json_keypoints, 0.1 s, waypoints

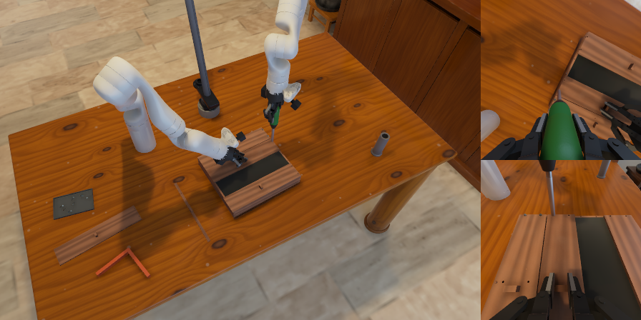R 360 -16 845, -5 64 -77, 100 7 0, 19. L 329 139 983, 1 1 -100, 50 -86 0, 38. Camera 1078 -391 1966, -51 27 -82, 45 89 1
{"right": {"points": [366.0, -92.8, 937.4, 340.9, -17.3, 845.5, 379.7, -14.6, 845.4]}, "left": {"points": [327.8, 138.3, 1102.6, 343.5, 114.0, 982.5, 314.3, 164.4, 982.6]}}

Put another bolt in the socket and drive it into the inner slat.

{"right": {"points": [366.8, -93.5, 936.8, 340.9, -17.5, 845.5, 379.7, -14.5, 845.3]}, "left": {"points": [325.9, 138.8, 1108.8, 332.4, 130.8, 988.9, 322.4, 148.1, 988.8]}}
